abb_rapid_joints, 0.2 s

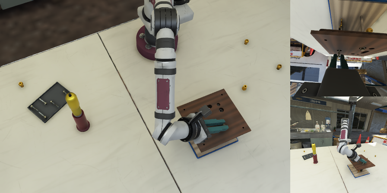R joints 25 59 72 21 100 15, 469 -9 129, 5 84 -54, -100 6 1, 11. Camera 719 -395 1005, -45 21 -87, 43 90 0
MoveAbsJ [25.1,58.7,71.9,20.9,100.3,14.6], vmax, fine, tool0;
g_MoveTo 10.6;

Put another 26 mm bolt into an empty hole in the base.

MoveAbsJ [26.7,62.3,69.1,21.2,106.3,9.9], vmax, fine, tool0;
g_MoveTo 0.0;
